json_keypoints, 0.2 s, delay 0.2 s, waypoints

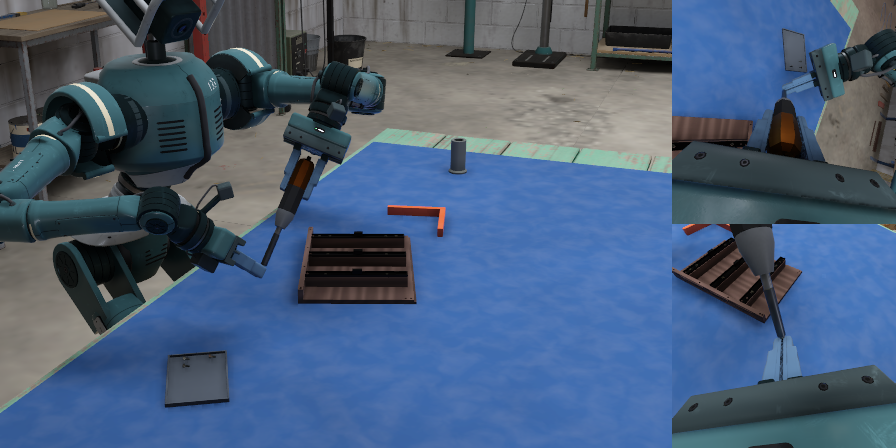R 487 -210 109, 33 68 -65, 94 -26 20, 1. L 491 -105 227, -1 -61 -79, -82 -45 36, 32. Base. Camera 1478 -1224 747, -58 73 -37, 78 62 -1
{"right": {"points": [447.9, -291.6, 186.9, 477.0, -206.8, 106.4, 497.1, -212.3, 110.7]}, "left": {"points": [492.9, -31.5, 321.6, 470.0, -116.3, 235.8, 512.5, -93.2, 217.3]}, "base": [0.0, 0.0, 0.000]}

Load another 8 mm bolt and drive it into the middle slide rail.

{"right": {"points": [448.5, -291.4, 186.9, 477.9, -206.3, 107.0, 497.2, -211.6, 111.1]}, "left": {"points": [493.1, -30.4, 321.1, 483.6, -108.1, 229.6, 500.2, -99.2, 222.5]}, "base": [0.1, 0.1, 0.000]}
